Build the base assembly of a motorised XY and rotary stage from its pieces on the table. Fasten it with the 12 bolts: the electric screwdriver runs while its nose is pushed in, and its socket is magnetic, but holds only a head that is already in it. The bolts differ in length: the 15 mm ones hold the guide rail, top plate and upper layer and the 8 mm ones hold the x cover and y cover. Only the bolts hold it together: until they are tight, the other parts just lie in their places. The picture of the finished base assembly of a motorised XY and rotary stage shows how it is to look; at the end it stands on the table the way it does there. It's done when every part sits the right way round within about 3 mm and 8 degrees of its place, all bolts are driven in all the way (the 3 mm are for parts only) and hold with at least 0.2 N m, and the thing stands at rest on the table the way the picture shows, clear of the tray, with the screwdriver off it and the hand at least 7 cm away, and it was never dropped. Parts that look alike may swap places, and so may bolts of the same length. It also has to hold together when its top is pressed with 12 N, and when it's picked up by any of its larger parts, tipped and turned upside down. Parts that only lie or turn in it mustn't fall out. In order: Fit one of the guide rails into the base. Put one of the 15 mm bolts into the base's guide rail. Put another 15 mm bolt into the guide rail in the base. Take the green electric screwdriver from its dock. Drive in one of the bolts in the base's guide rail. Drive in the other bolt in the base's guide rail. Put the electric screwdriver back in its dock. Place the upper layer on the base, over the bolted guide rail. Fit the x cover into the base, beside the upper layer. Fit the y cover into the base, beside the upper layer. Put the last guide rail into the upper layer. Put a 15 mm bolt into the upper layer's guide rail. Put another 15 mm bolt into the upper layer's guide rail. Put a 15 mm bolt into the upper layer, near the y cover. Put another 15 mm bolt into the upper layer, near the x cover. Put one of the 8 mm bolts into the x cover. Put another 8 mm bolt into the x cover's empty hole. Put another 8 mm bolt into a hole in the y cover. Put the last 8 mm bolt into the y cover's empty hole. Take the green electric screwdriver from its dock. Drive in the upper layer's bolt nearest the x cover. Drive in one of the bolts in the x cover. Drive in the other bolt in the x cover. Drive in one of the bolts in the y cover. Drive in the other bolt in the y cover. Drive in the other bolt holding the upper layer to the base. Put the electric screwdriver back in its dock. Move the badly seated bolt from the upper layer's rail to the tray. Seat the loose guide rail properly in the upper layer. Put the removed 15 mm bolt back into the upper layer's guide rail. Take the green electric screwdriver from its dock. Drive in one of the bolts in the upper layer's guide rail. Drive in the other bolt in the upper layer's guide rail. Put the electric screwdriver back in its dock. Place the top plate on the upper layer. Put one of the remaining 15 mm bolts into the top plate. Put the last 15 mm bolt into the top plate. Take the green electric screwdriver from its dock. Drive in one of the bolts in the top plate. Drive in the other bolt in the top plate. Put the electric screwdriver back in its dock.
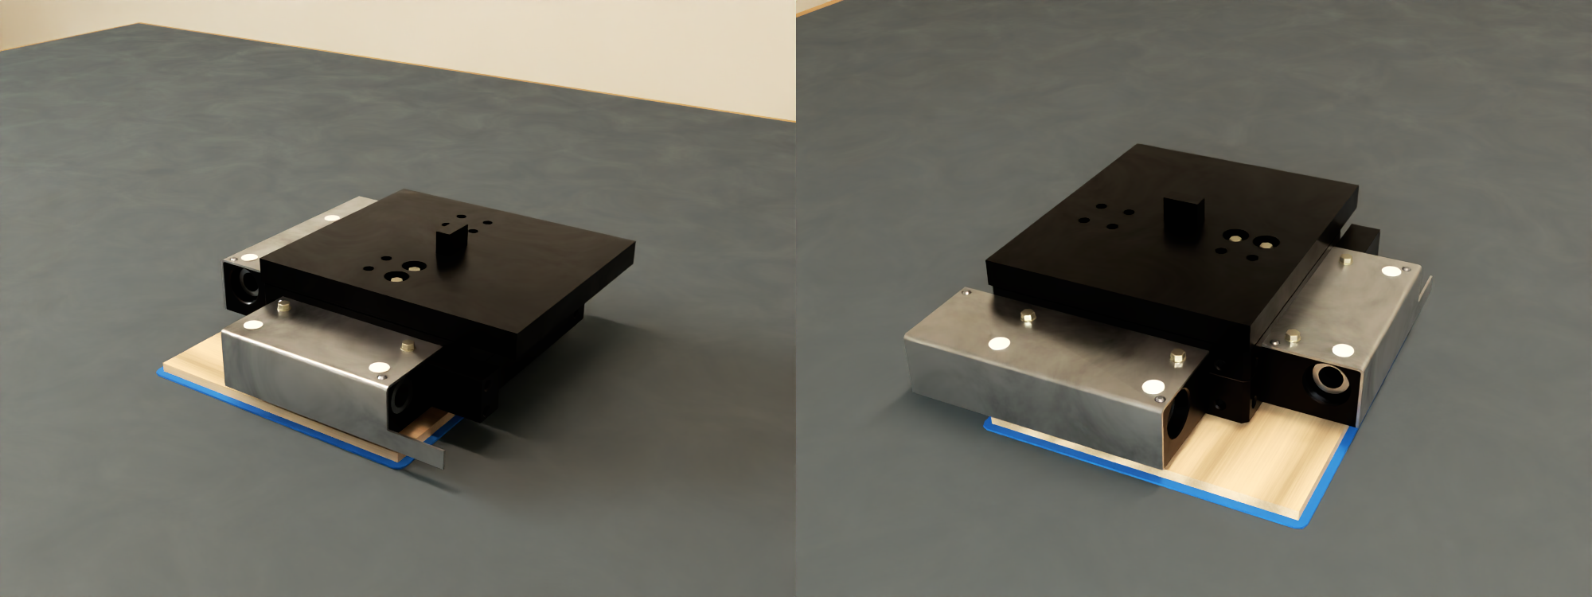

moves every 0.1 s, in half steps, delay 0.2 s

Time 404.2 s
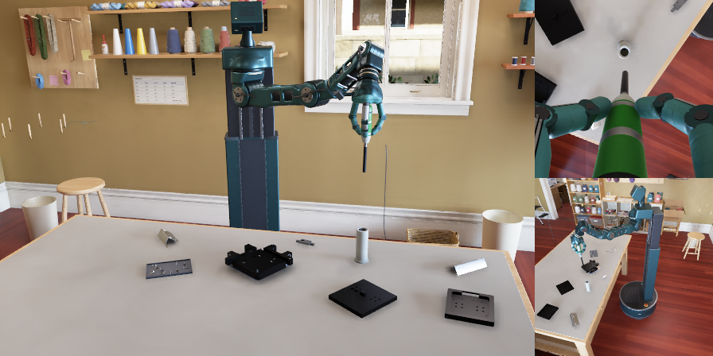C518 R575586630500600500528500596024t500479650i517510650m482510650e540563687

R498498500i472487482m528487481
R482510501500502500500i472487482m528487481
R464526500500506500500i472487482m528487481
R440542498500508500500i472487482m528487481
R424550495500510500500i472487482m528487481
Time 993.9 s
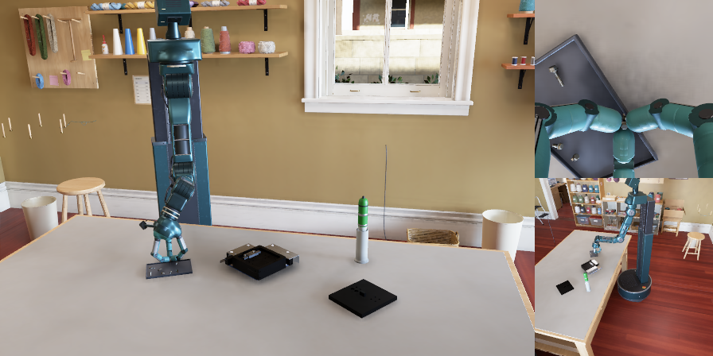C518 R413694633500600500574500567007t500488637i510506637m490506636e417641711

hold
hold
Rt500501500i499499500
Rt500505500i495497500m504498501
hold
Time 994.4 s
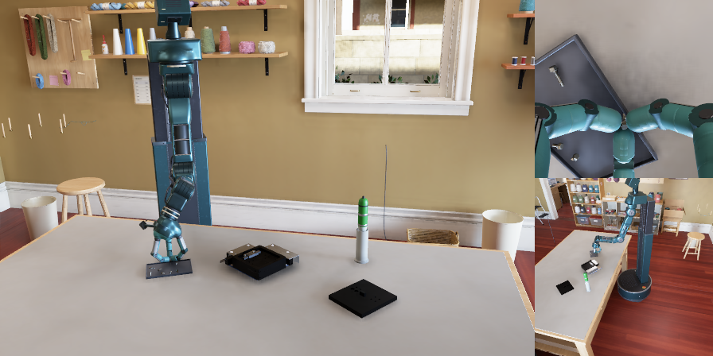C518 R413694633500600500574500567007t500488637i510506637m490506636e417641711

Rt500503500i497498499m502499500
Rt500501498i497498496m502499497
Rt500503496i494497494m505497494
Rm505497495
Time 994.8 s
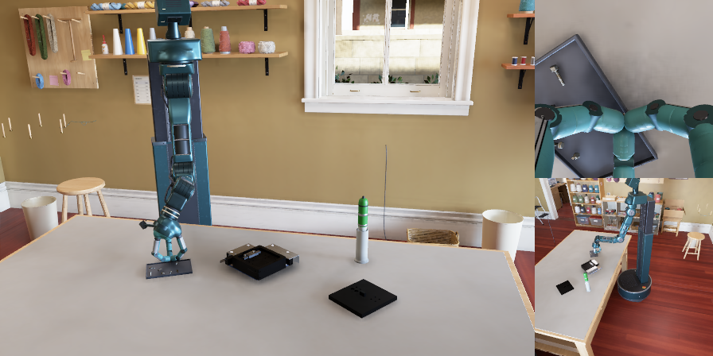C518 R413694633500600500574500567002t500491638i508504638m491505637e417641711

Rt500502498i497498498m504498497
hold
R500498500
R501496498
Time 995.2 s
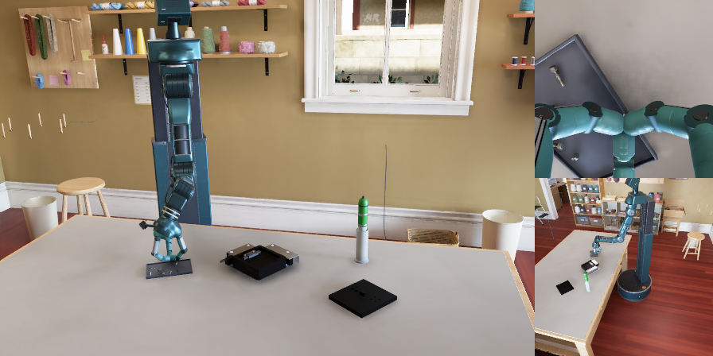C518 R413694633500600500574500567000t500492636i506504635m492505635e417641711

R501494498m503498498
R501490496
R501488496
R499486496i498499499
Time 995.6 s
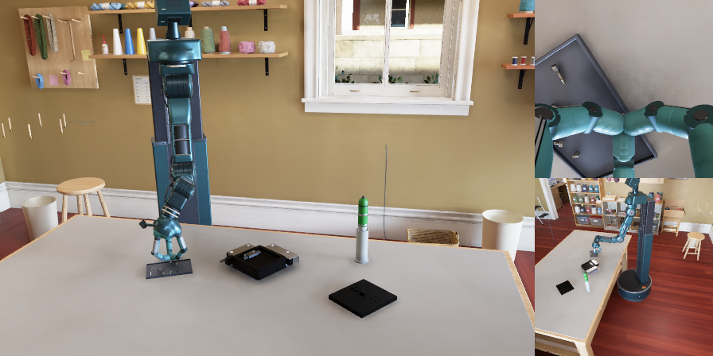C518 R413693633500600500574500567000t500492635i506504635m492505635e417641710

R499490496
Rt500502499
hold
Rm504497498
